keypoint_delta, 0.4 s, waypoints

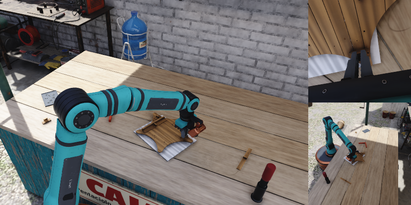R 178 932 943, 1 100 2, 76 -2 65, 7. Base. Camera 1732, 1 61 79, 100 -2 0

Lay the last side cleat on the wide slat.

R501507502502500502492501494
